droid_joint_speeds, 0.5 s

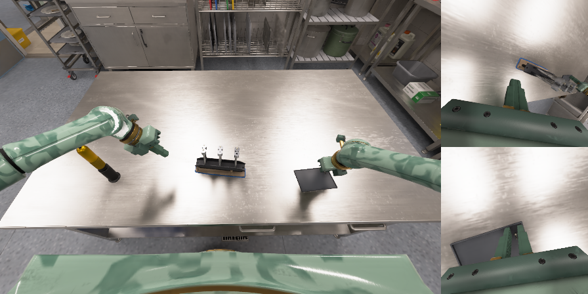R joints 54 57 -90 77 70 -51 48, 460 -440 778, 25 -11 -96, 3 -99 12, 14. L joints 52 51 -68 93 107 -70 56, 460 203 902, 5 -50 -86, 9 -86 50, 0. Torso joints 404. Base. Head 0 55. Camera 117 0 1430, 57 0 -82, 0 -100 0

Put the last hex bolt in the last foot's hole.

[0.01, 0.01, 0.00, 0.01, 0.01, -0.01, 0.00, 1.00, 0.00, 0.00, 0.00, 0.00, 0.00, 0.00, 0.00, 1.00, 0.000, 0.000, 0.000, 0.000, 0.00, 0.00]
